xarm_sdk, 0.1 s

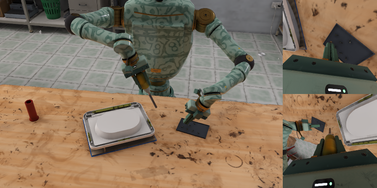R 510 -30 264, 2 42 -91, 27 -88 -40, 33. L 493 179 48, -7 -45 -89, -8 89 -45, 2. Base. Camera 1470 75 937, -79 -10 -60, -12 99 0
right.set_servo_cartesian([510.3, -29.5, 264.4, -156.3, -7.2, 13.7])
right.set_gripper_position(255)
left.set_servo_cartesian([493.1, 179.2, 47.8, -153.4, -5.5, -177.4])
left.set_gripper_position(14)
base.move(0.0, 0.0, 0.0)

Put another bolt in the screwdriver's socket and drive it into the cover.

right.set_servo_cartesian([513.0, 3.3, 237.5, -152.3, -7.6, 13.2])
right.set_gripper_position(0)
left.set_servo_cartesian([496.9, 169.2, 47.9, -152.1, -12.1, -165.0])
left.set_gripper_position(0)
base.move(0.0, 0.1, 0.0)
